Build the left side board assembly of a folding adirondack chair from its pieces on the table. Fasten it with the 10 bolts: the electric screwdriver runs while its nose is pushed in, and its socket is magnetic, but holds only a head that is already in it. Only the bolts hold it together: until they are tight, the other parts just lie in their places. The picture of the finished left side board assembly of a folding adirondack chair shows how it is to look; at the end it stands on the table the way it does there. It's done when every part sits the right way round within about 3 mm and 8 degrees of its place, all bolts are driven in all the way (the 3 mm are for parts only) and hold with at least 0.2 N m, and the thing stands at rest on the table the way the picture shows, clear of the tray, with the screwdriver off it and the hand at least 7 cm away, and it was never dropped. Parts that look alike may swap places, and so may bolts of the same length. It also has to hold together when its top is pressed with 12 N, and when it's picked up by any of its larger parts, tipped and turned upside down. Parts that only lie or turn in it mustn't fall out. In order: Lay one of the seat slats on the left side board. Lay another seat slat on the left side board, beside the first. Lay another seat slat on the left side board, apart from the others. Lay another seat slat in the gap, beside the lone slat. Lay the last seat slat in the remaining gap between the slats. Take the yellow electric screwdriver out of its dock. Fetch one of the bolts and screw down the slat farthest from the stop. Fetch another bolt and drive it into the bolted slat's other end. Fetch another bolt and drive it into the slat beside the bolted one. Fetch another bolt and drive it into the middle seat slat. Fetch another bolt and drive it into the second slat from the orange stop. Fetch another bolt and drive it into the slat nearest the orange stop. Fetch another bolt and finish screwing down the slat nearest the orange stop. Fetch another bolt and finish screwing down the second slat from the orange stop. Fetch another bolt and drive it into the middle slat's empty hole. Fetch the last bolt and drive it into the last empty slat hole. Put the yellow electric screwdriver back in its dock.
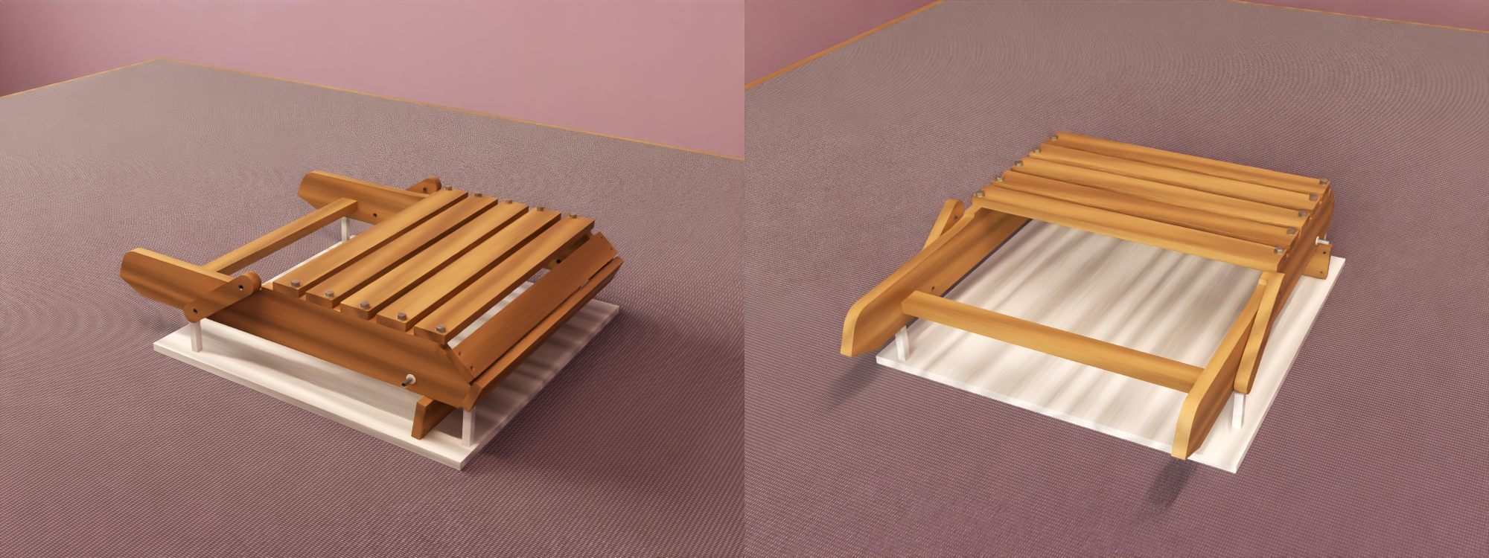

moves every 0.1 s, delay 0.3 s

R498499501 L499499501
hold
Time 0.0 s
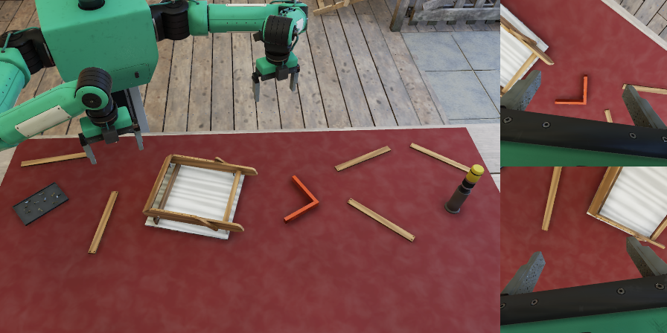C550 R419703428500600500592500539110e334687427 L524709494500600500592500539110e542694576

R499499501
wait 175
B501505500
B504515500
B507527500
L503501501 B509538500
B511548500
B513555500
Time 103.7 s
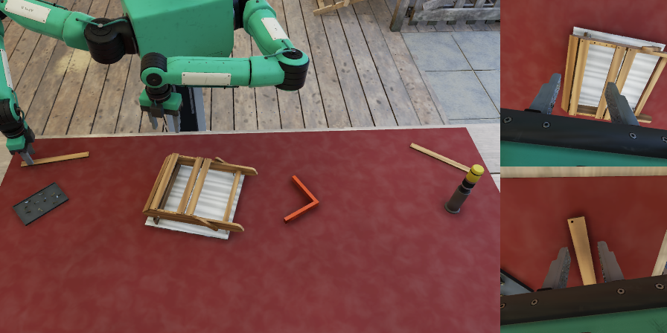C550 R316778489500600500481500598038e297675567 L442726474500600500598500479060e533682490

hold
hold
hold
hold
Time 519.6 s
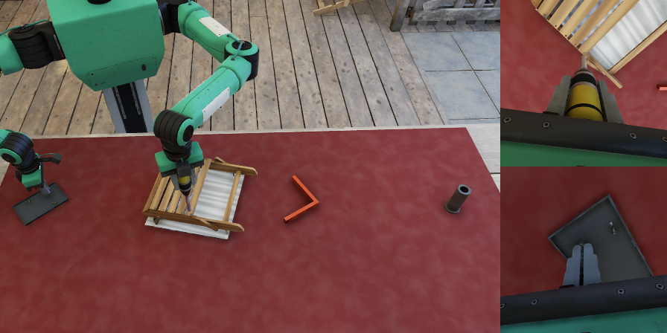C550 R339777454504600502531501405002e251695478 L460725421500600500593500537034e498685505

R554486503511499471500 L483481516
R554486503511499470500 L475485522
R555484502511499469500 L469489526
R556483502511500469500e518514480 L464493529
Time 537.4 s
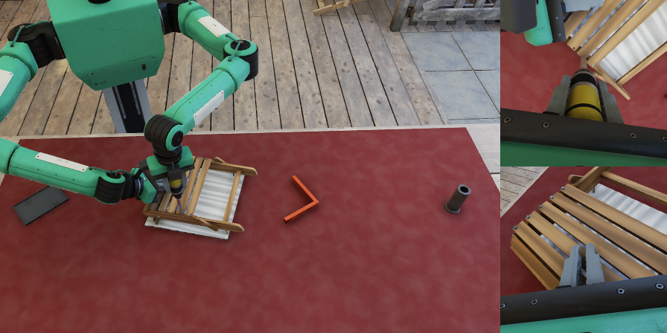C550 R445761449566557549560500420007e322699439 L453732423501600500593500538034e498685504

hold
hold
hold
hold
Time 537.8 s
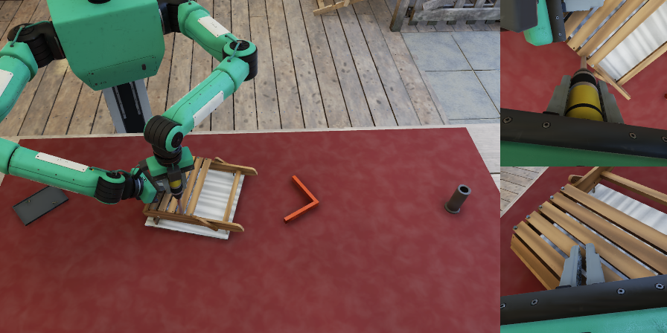C550 R445761449566557549560500420007e322699439 L453732423500600500593500537034e498685504

Le500514498
hold
L501505501
hold
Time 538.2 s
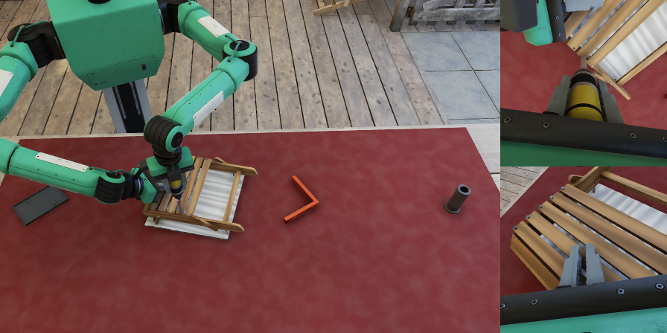C550 R445761449566557549560500420007e322699439 L453732423500600500593500537034e498685504

L500504501
L500505501
hold
hold
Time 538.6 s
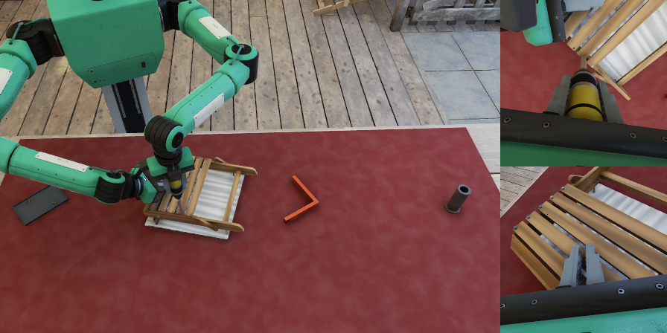C550 R445761449566557549560500420007e323698439 L453733423500600500593500537034e498688504

hold
hold
hold
L500505501
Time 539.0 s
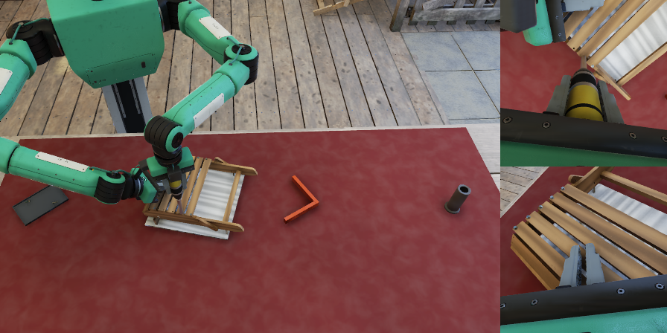C550 R445761449566557549560500420007e323698439 L453733423500600500593500538034e498688504

hold
hold
hold
hold
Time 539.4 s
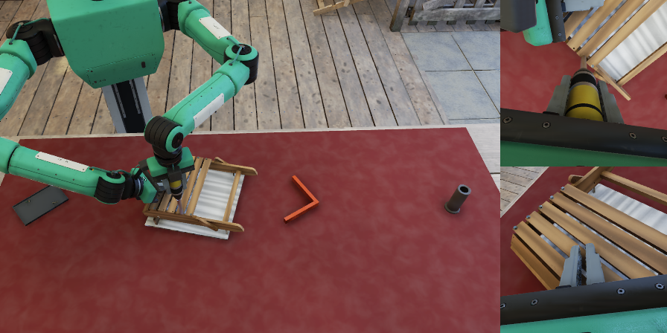C550 R445761449566557549560500420007e323698439 L453733423500600500593500538034e498688504

hold
L500505501
hold
L500505501500500500500
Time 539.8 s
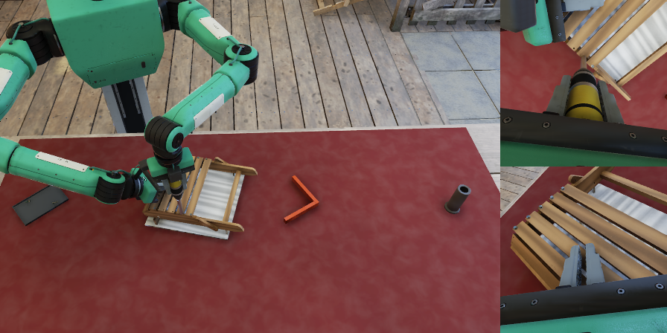C550 R445761449566557549560500420007e323698439 L453733423500600500592500538034e498688504

hold
hold
hold
hold
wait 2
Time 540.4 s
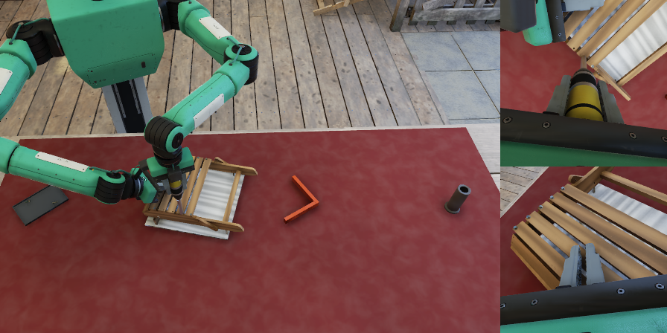C550 R445761449566557549560500420007e323698439 L453733423500600500593500538034e498688504

hold
hold
hold
hold
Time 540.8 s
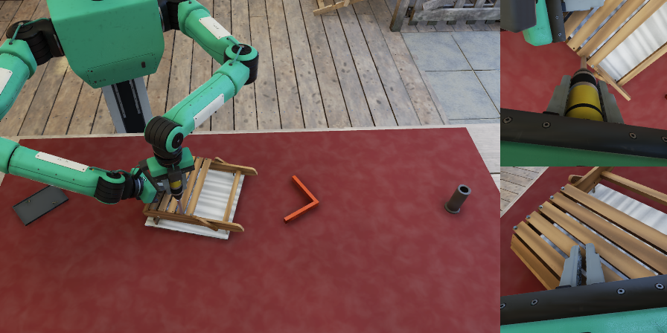C550 R445761449566557549560500420007e323698439 L453733423500600500593500538034e498688504

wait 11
L500504501
L500502501
L501500501
L501497501
L501495501
L501493501
L500489501
L500485501
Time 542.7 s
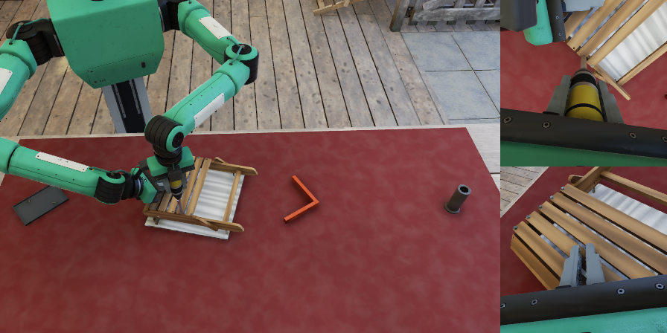C550 R445761449566557549560500420007e323698439 L453732423500600500593500538034e498688504

R499502502 L500487502
R499499502 L500489501
R498495502 L500490501
R493488502499500502500 L500493501
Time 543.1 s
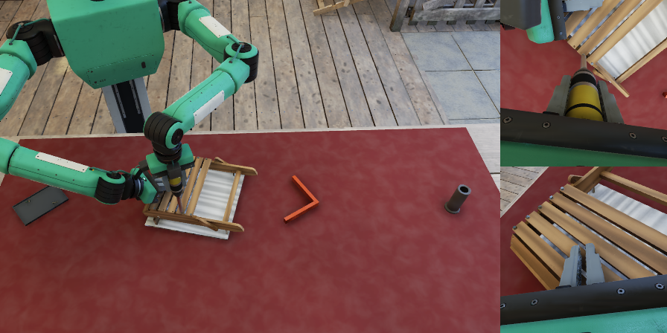C550 R445761449566557549560500420007e323698439 L453729423500600500593500538034e498686504

R486482502498501503500 L500496502
R476480501497501505500
R466481500497501508505
R457483499496501509500e472467508
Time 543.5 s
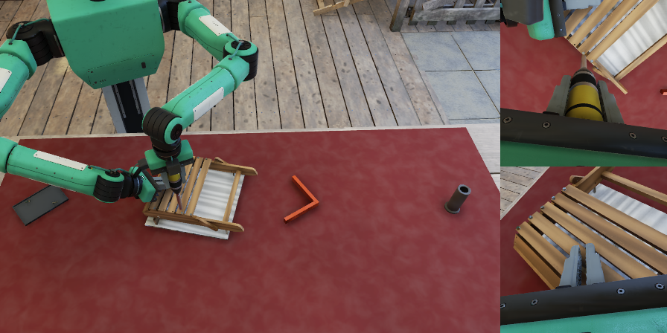C550 R443759449565558549560501420007e321695439 L454725422500600500593500538034e497684504

R452486500495502510507
R450488501495502511500
R449491500495502511500
R449493499495502511500e469477516
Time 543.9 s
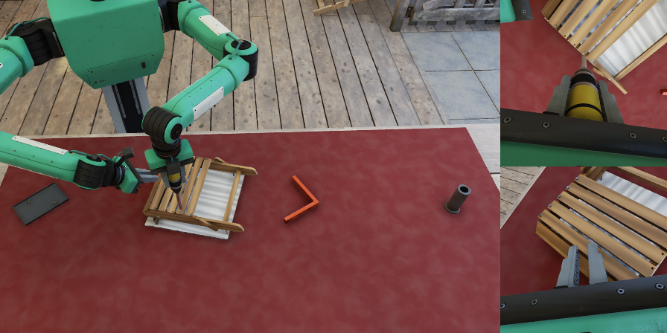C550 R429751449560567544558503418012e310682442 L454725422500600500593500538034e497684504

R449495499495502511500
R449497500495502511500e466495517
R448500501495502511500e462508517
R447504499494502511500e463513518
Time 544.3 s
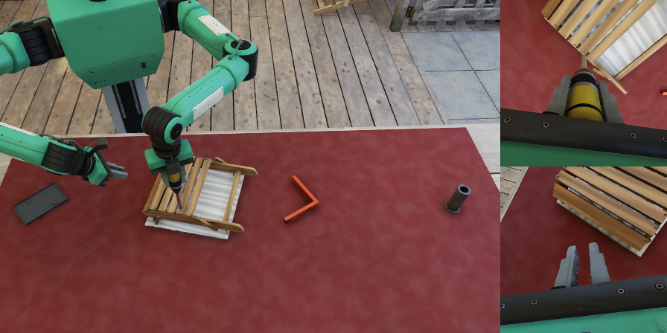C550 R407747448550579537554505416016e295670449 L453725422500600500593500538034e497684504

R448507498494503511500e464517519
R449510498494503511500
R449512499494503511500e469520521
R449514500494503511500
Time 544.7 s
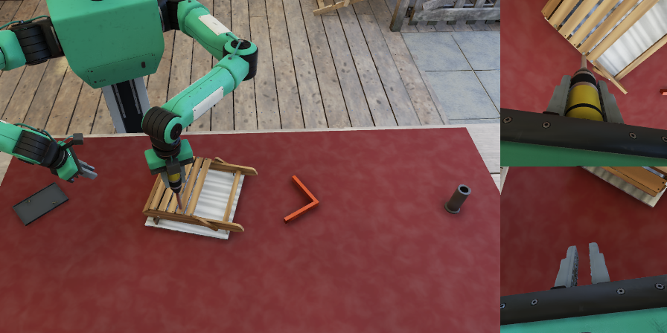C550 R384747448538588528550506413016e277671457 L453725422500600500593500538034e497684504

R449516500495503510500
R450518500495502510500e474520524
R450520500494502510500
R451521499494503510500
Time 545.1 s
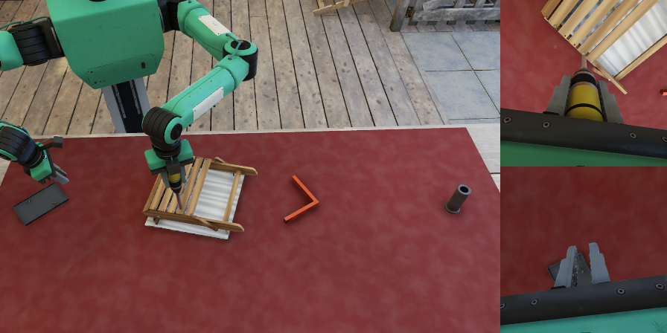C550 R361752447525595518544506411016e262679468 L453725422500600500593500538034e497684504

R453522499494503509500
R456524499494503508500
R461525499495502508500
R471522500496502506500
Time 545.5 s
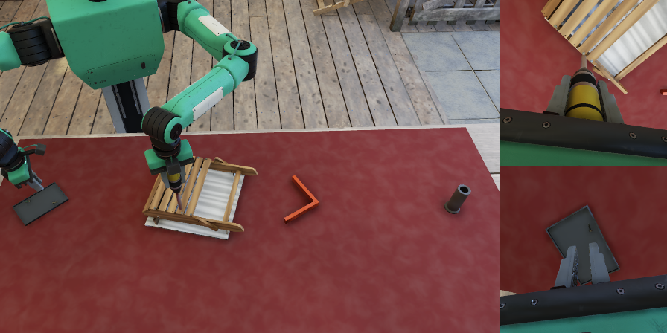C550 R339761446512599509540504408016e250688480 L453725422500600500593500538034e497684504

R481518501497501504500
R490513502
R497508501
R500504501
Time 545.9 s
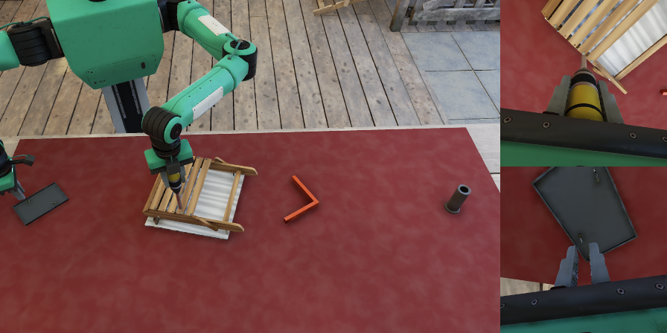C550 R323772445502600502536501407016e244694490 L453725422500600500593500538034e497684504

hold
hold
hold
hold
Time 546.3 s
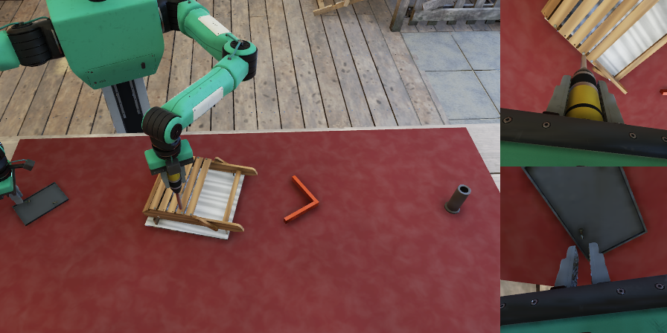C550 R320776446501600501536501407016e243695491 L453725422500600500593500538034e497684504

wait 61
R500498501500500501491
R502499502
R505501503
R507504504
R508505504
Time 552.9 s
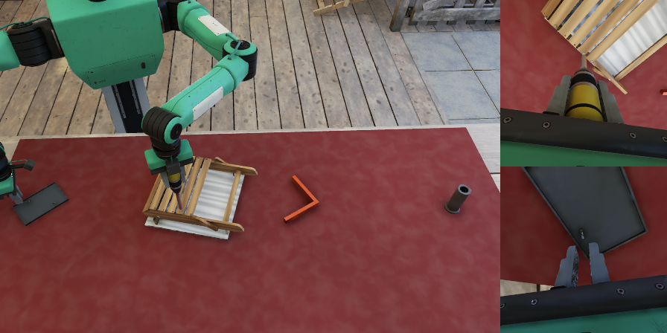C550 R320776446500600501536501407006e243695491 L453725422500600500593500538034e497684504

R507506504
R506507504
R504505503
R502502502
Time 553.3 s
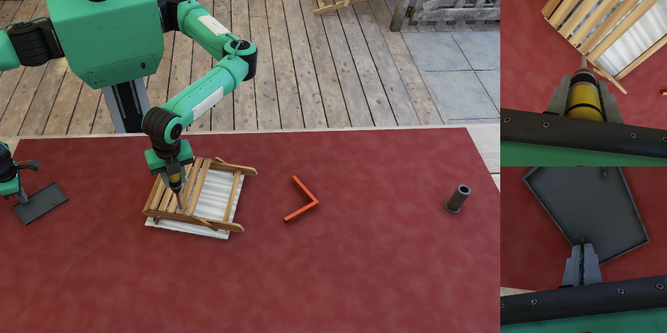C550 R323778447500600501536501407003e245694488 L453725422500600500593500538034e497684504

R503500502
R505500502
R508500501
R511500501
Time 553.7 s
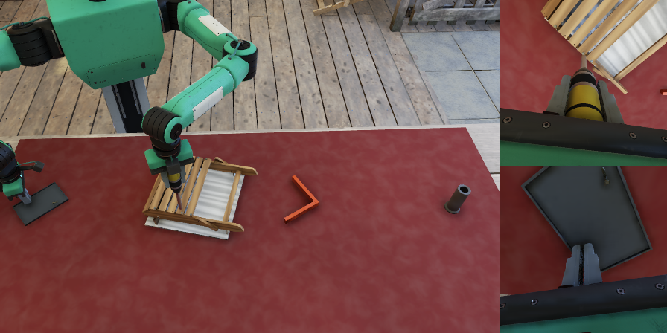C550 R324780447500600501536501407003e246694486 L453725423500600500593500538034e497684504

R511500502e507501490
R509500502499500500504 Le499499499
R505499501e504501495
R502497501500500500511 Le499498499
